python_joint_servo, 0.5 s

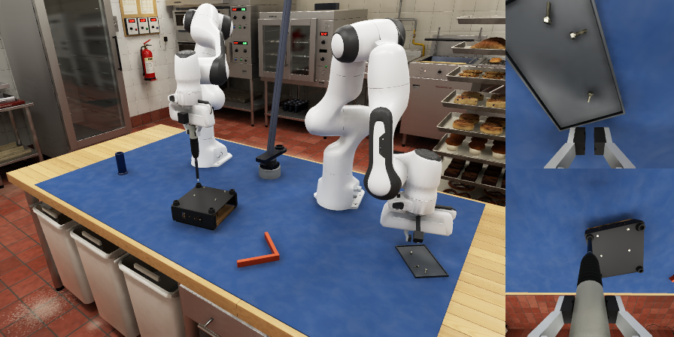R joints 11 -23 29 145 13 56 -149, 373 -83 300, 1 0 -100, 0 100 0, 30. L joints -35 15 -22 158 36 10 107, 211 693 45, 0 0 -100, 33 -95 0, 9. Camera 1257 891 717, -72 -57 -40, -61 79 -3
right.servo_j([0.199, -0.408, 0.510, 2.533, 0.227, 0.977, -2.603])
right.gripper.move(0.030)
left.servo_j([-0.612, 0.258, -0.383, 2.766, 0.623, 0.167, 1.873])
left.gripper.move(0.009)

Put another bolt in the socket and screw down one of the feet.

right.servo_j([0.199, -0.375, 0.522, 2.557, 0.220, 0.922, -2.592])
right.gripper.move(0.000)
left.servo_j([-0.613, 0.258, -0.382, 2.766, 0.624, 0.167, 1.872])
